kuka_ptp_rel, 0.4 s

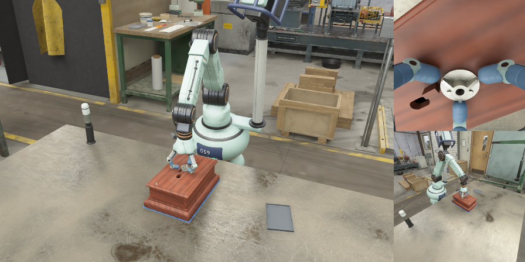R joints -6 18 106 -1 46 -111, 441 51 109, -2 1 -100, -46 89 2, 47, tips 0 -32 132, 27 16 132, -27 16 133. Torso joints 180. Base. Camera 1558 566 907, -82 -34 -45, -39 92 2

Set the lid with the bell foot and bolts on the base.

PTP_REL {A1 0.00, A2 -0.50, A3 -0.41, A4 0.01, A5 0.90, A6 -0.02}
GRIP(48.8)
SET_middle({middle_x -1.1, middle_y 0.8, middle_z 0.4})
